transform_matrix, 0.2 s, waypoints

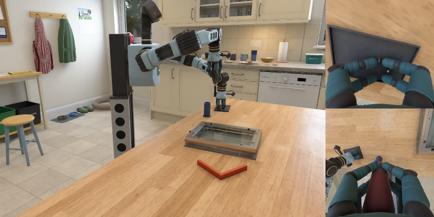R 442 -103 273, 10 19 -98, -49 -85 -21, 8, tips 19 -12 129, 19 12 129, -19 12 129, -19 -13 129. L 531 137 -4, -1 0 -100, -9 -100 0, 8, tips 19 12 109, 19 -12 109, -19 -12 109, -19 12 109. Base. Camera 198 -1501 485, -4 96 -28, 100 3 -1
right matrix: 0.868 -0.487 0.097 0.442 -0.497 -0.848 0.187 -0.103 -0.009 -0.210 -0.978 0.273; gripper: 0.008; thumb: 0.019 -0.012 0.129; index: 0.019 0.012 0.129; middle: -0.019 0.012 0.129; ring: -0.019 -0.013 0.129
left matrix: 0.996 -0.090 -0.008 0.531 -0.090 -0.996 -0.001 0.137 -0.008 0.002 -1.000 -0.004; gripper: 0.008; thumb: 0.019 0.012 0.109; index: 0.019 -0.012 0.109; middle: -0.019 -0.012 0.109; ring: -0.019 0.012 0.109
base: 0.000 0.000 0.000

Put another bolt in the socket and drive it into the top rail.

right matrix: 0.925 -0.366 0.100 0.448 -0.379 -0.895 0.236 -0.124 0.004 -0.256 -0.967 0.278; gripper: 0.000; thumb: 0.018 -0.001 0.125; index: 0.020 -0.008 0.118; middle: -0.018 -0.007 0.119; ring: -0.018 0.007 0.119
left matrix: 0.995 -0.100 -0.005 0.531 -0.100 -0.995 0.000 0.137 -0.005 0.000 -1.000 -0.005; thumb: 0.019 0.011 0.109; index: 0.019 -0.012 0.110; ring: -0.019 0.011 0.109
base: 0.000 0.000 0.001
